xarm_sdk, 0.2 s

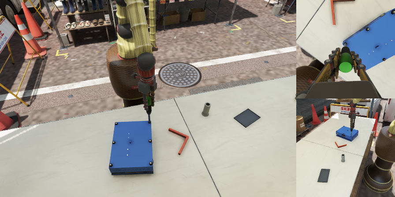R 551 24 243, 0 0 -100, 73 -69 0, 30. Base. Camera 1221 -98 961, -70 13 -70, 22 98 -4
arm.set_servo_cartesian([550.6, 24.1, 243.3, 179.9, -0.1, 46.7])
arm.set_gripper_position(193)
base.move(0.0, 0.0, 0.0)

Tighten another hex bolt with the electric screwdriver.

arm.set_servo_cartesian([551.0, 21.4, 254.1, 180.1, -0.5, 46.6])
arm.set_gripper_position(0)
